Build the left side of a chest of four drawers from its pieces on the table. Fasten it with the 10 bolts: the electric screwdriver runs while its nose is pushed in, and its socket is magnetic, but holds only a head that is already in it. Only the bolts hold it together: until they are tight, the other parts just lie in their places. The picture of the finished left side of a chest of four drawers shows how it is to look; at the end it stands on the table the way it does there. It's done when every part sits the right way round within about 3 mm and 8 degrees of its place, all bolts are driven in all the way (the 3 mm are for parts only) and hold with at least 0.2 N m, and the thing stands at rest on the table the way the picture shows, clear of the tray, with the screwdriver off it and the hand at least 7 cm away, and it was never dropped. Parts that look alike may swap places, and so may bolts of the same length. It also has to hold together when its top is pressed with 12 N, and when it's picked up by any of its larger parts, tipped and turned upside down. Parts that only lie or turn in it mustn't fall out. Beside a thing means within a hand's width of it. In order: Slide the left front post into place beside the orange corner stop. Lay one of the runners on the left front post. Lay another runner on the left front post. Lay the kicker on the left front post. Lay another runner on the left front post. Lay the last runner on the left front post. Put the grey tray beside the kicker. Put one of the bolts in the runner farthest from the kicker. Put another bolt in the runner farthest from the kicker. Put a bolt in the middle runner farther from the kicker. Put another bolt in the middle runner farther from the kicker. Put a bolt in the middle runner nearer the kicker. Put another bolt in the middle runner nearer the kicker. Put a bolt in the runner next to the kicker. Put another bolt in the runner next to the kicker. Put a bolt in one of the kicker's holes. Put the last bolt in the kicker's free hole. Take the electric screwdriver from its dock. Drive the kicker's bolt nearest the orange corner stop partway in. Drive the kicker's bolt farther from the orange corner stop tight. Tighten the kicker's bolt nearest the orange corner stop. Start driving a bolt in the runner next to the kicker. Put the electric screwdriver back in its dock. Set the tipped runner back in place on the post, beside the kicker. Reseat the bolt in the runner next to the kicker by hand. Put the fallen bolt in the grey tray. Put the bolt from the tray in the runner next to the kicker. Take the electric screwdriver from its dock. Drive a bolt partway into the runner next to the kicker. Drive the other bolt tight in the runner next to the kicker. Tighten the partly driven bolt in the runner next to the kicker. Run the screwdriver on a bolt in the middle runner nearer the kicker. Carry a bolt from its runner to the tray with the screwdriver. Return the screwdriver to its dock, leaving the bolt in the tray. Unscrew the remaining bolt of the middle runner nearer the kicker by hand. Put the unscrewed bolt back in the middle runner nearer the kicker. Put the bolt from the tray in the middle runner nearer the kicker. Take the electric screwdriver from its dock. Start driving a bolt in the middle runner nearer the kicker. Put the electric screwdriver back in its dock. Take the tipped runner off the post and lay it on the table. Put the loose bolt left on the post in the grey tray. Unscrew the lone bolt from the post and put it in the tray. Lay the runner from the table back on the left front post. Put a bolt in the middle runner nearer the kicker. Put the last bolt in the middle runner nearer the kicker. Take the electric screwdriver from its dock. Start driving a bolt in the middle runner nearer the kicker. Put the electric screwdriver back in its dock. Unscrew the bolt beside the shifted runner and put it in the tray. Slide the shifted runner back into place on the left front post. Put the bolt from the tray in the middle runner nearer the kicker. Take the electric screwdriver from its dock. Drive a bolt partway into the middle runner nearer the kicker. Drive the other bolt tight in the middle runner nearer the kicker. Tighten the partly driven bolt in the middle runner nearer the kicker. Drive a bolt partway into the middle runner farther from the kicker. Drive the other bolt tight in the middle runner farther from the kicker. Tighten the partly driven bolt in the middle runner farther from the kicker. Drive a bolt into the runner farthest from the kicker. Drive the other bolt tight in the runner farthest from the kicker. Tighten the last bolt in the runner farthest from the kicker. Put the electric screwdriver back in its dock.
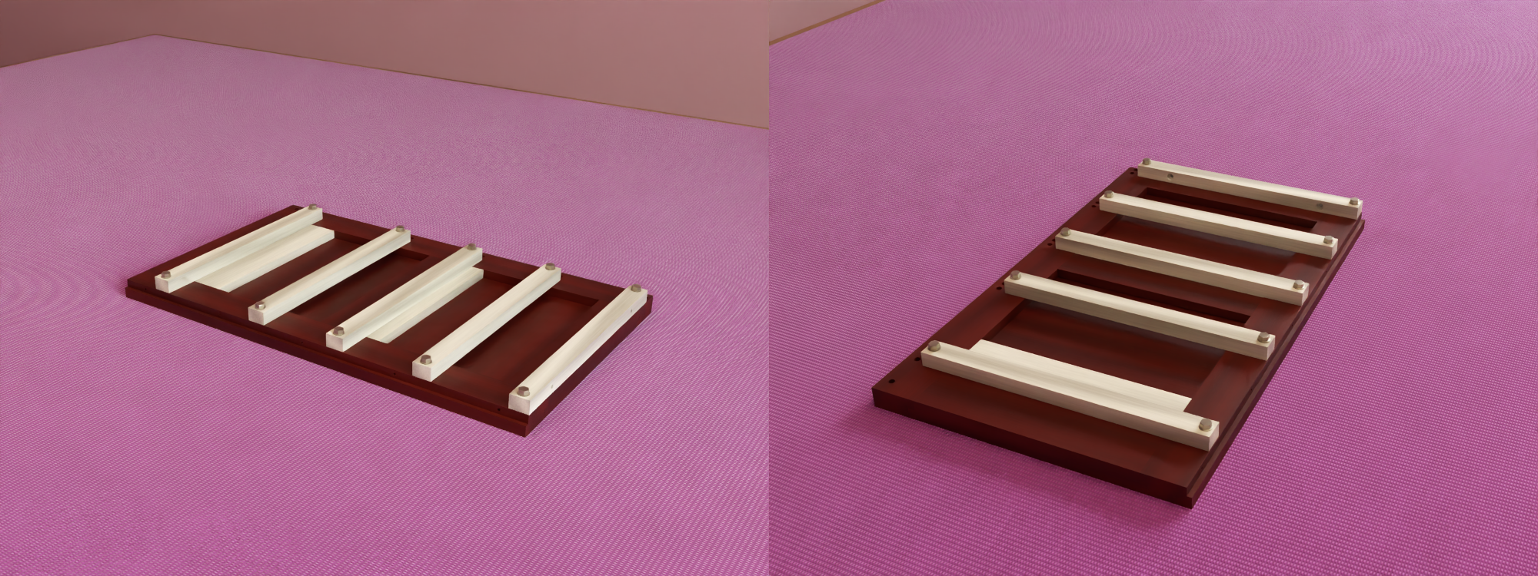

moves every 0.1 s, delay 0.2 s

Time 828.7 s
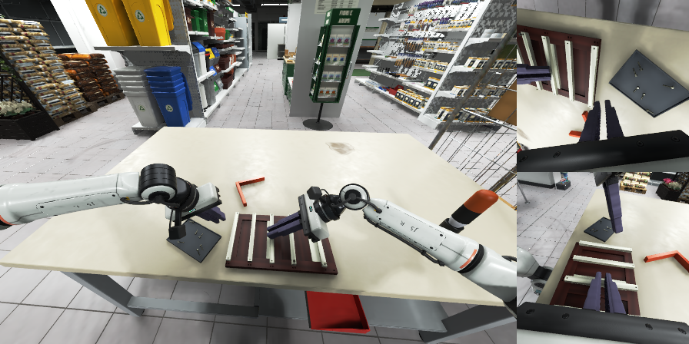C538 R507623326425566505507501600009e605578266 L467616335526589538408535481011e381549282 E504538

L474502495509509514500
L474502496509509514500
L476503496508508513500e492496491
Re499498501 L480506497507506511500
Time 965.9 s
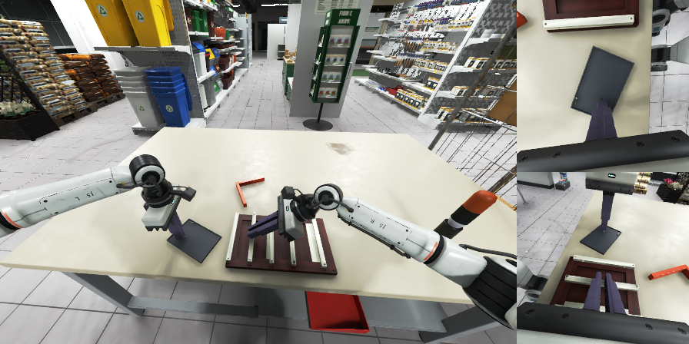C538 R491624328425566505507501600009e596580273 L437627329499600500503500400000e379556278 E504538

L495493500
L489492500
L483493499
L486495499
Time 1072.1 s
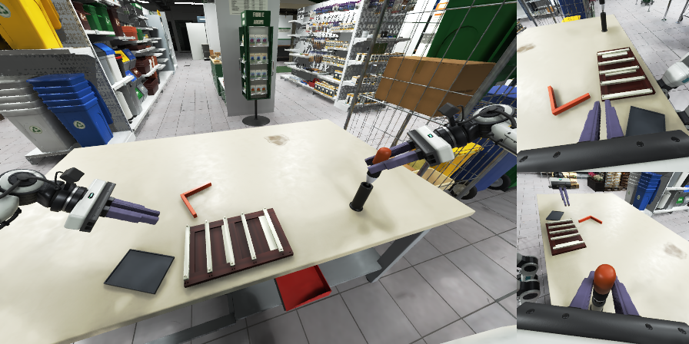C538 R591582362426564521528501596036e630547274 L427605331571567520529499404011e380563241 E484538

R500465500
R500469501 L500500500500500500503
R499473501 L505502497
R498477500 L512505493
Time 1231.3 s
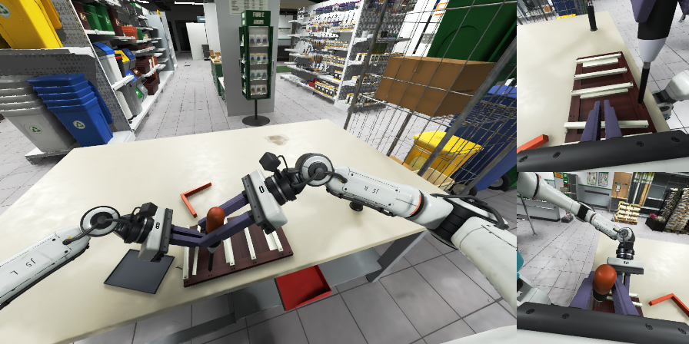C538 R472584301415546475473502596036e600571299 L465621322571567521529499404008e383573240 E484538

R499499499
R499499497500500499500
R497499498
R495499499501500498500
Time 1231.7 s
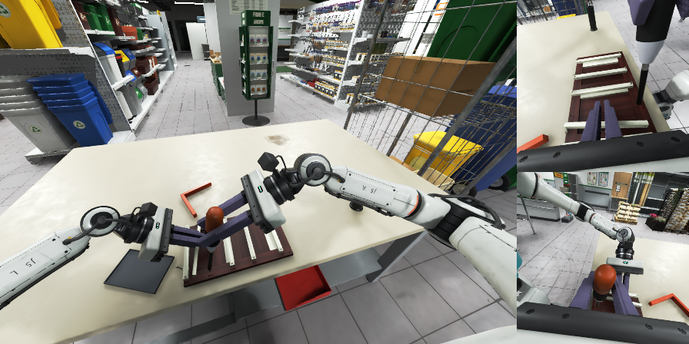C538 R472584302415546475473502596036e599571299 L465621322571567521529499404008e383573240 E484538

R495499500501500498500
R495499499501500497500
R495500499501500497500
R495499499501500497500
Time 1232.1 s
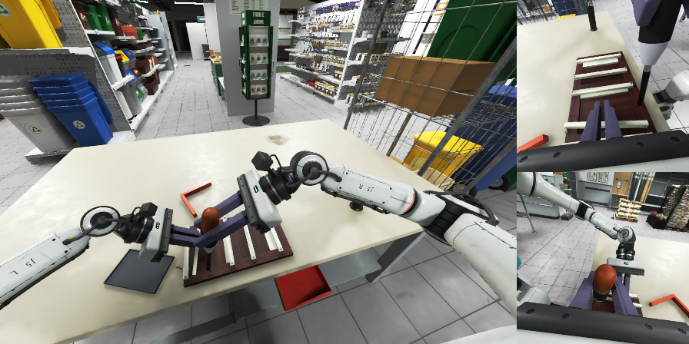C538 R470584301416548475473502596036e597570301 L465621322571567521529499404008e383573240 E484538

R496499499501500497500
R496499498501500496500
R495500498501500496500
R495500499501500496500
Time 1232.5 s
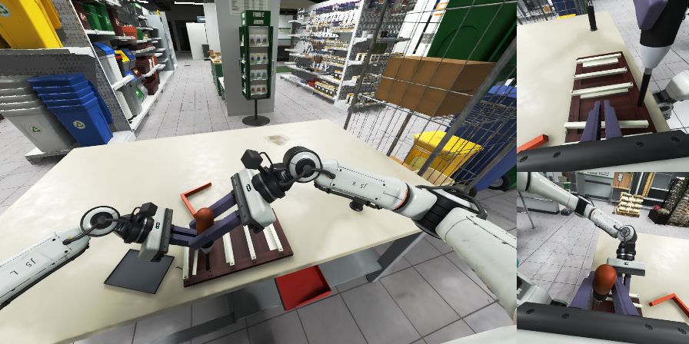C538 R468584301419553476473502596036e593569303 L465621322571567521529499404008e383573240 E484538

R496499499501500496500
R495499498501500496500
R495500498501500496500
R495500498501500497500
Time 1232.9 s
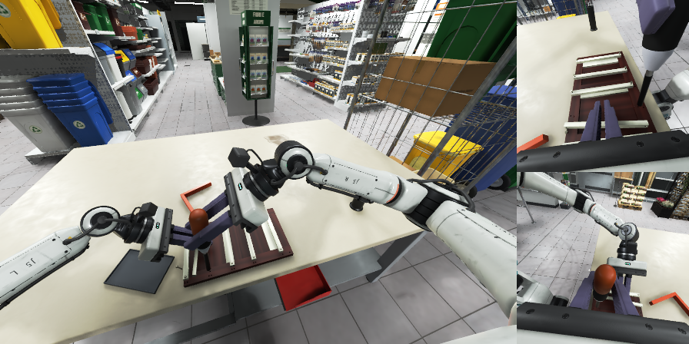C538 R465584300422558477473502596036e589566306 L465621322571567521529499404008e383573240 E484538

R496500499502500497500
R497500498501500496500
R498501499
R499503500
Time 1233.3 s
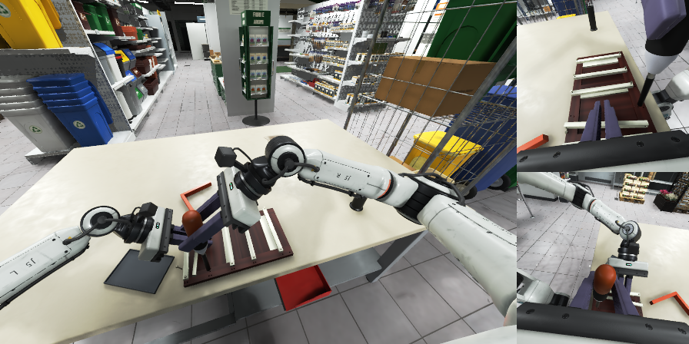C538 R463585299425563478473502596036e584564309 L465621322571567521529499404008e383573240 E484538

R500503500 L500500500
R500502500501500500500
R501502500
hold
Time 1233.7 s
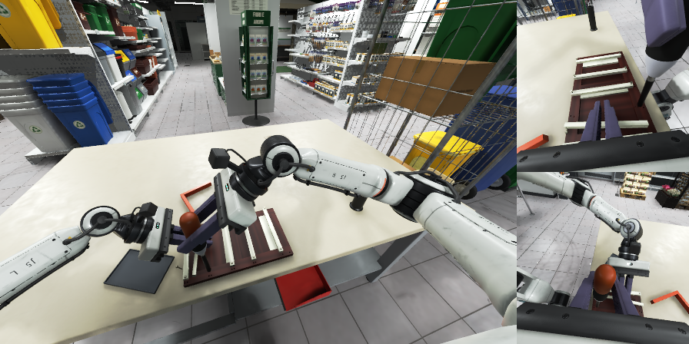C538 R463586299427565478473502596036e583564309 L465621322571567521529499404008e383573240 E484538

R500501500
R500500500
hold
hold
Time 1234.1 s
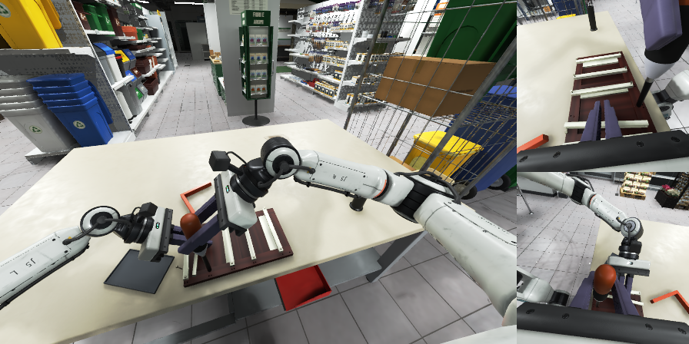C538 R463587299427565479473501596036e583564309 L465621322571567521529499404008e383573240 E484538

R500499500
hold
hold
hold
R500500500
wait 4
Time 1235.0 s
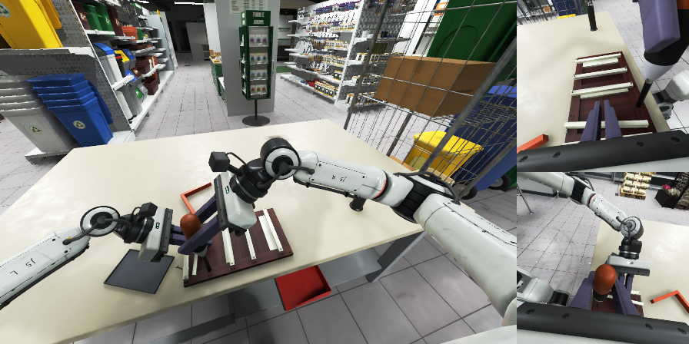C538 R463587299427565479473502596036e583564309 L465621322571567521529499404008e383573240 E484538

hold
hold
hold
R501500500
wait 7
R500500500
hold
hold
hold
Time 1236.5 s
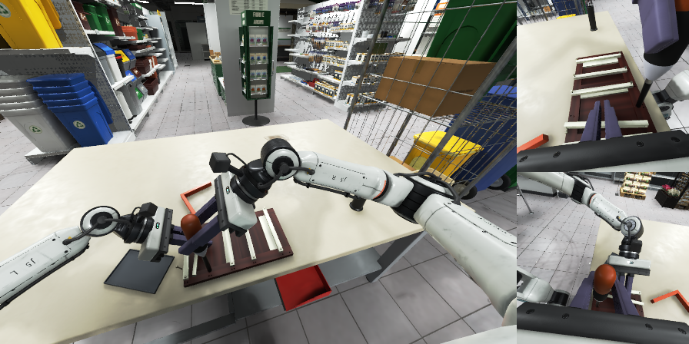C538 R463587299427565479473501596036e583565309 L465621322571567521529499404008e383573240 E484538

hold
hold
hold
hold
hold
R501500500
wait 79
R500496500
R500494500
